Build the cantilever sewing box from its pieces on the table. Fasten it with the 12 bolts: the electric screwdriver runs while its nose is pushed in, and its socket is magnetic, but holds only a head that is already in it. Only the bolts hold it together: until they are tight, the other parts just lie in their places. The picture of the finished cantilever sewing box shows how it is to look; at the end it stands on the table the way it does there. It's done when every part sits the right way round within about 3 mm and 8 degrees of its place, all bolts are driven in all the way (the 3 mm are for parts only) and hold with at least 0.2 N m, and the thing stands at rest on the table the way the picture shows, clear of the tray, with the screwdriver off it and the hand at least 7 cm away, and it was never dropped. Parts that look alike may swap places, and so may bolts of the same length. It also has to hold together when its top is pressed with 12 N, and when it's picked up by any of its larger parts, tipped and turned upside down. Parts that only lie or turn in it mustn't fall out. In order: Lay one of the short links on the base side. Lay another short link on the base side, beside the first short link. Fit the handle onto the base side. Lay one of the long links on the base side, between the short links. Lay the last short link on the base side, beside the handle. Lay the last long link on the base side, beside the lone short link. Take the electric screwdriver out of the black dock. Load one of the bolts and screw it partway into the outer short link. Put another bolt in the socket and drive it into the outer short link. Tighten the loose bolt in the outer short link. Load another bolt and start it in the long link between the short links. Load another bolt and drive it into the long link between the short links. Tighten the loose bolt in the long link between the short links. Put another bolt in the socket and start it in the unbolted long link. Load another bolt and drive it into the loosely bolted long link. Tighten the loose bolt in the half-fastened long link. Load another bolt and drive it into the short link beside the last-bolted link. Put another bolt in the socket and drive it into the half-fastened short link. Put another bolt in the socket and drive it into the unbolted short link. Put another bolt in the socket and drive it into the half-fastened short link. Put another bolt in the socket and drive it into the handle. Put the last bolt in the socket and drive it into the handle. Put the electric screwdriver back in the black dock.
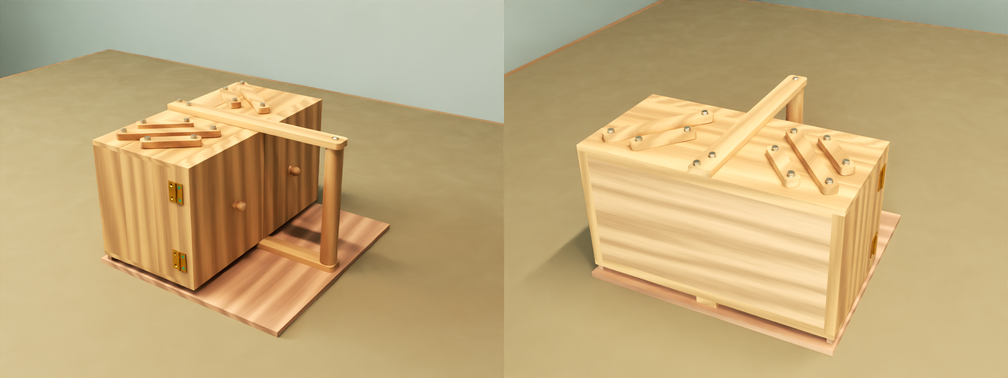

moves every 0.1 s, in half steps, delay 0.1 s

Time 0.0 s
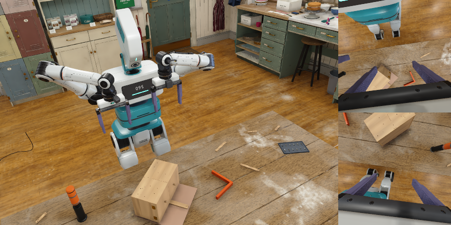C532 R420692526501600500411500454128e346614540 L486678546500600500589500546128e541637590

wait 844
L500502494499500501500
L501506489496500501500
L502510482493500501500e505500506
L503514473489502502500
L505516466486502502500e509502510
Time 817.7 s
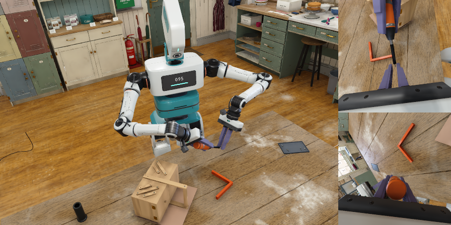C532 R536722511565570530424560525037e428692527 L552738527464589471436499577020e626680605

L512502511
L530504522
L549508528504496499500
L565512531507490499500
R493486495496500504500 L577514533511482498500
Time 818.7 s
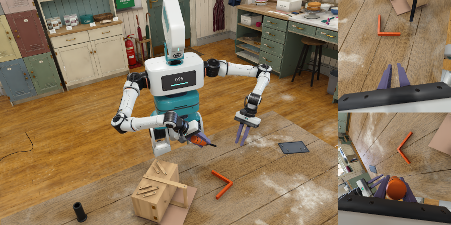C532 R528710509557580520418555515037e425680524 L586743540473594479418490557023e631674626

R419454475475492523500 L597518531517470493500
R410464471475492523500 L599516533516472494500
R404476470475492523500 L599514533515472492500
R402484472475492523500 L600516531515470490500e501486516
R401488473476492524500 L600518528513470491500
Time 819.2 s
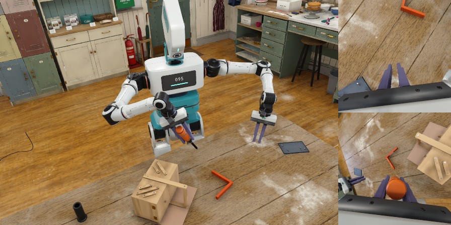C532 R505700501538593501407538496037e414668525 L613748549484598488405488530019e631671633

R402488475479492524500 L599520530513470491500
R402488472480492526500 L596522530512470489500
R401482470480492526500 L593520527511472488503
R408478475482492524500e459468520 L586522525509474489500
R418476477485492522500e460462522 L577524523508476491500
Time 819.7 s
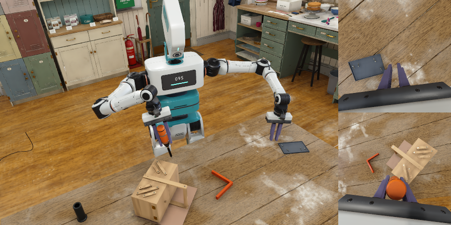C532 R478697493516597483402513484037e402661530 L640754557495600496400495501019e631671633

R437488484488494516500 L557532516506484492496
R459508491491496511500 L535540509503490495500
R480520496495498507500 L517536504
R493518498 L507524502501498499506
R499510501 L501512501
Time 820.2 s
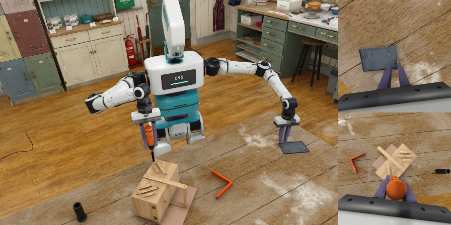C532 R465698490506597475402500479037e396660533 L651763561499600500401499489018e631673630

L500504500
hold
hold
hold
hold
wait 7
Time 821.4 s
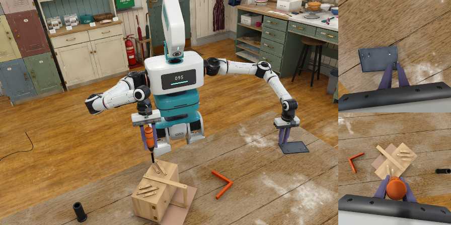C532 R465699490506597475402500479037e396660533 L651764560500600500401500489018e631673630

hold
hold
hold
hold
hold
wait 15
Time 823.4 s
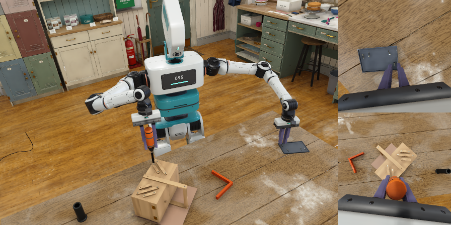C532 R465699490506597475402500479037e396660533 L651764560500600500401500489018e631673630

hold
hold
hold
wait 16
R500500500
R500506503
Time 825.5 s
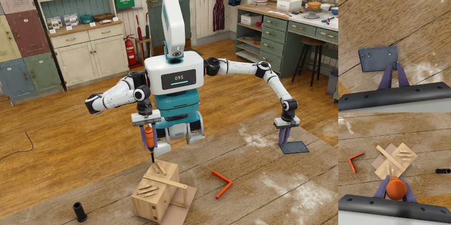C532 R465699490506597475402500479037e396660533 L651764560500600500401500489018e631673630

R500510503
R500508500
R500504500
R500502500
R500502500
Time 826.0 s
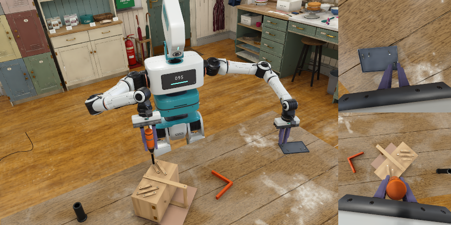C532 R465701490506597475402500479037e395661534 L651764560500600500401500489018e631673630

R500502500
R500504500
hold
R500502500
hold
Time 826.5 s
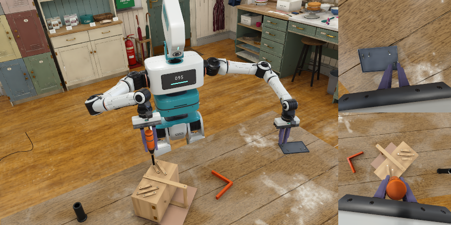C532 R465703490506597476402500479037e395662534 L651764560500600500401500489018e631673630

hold
hold
hold
hold
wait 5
R500498500499500501500
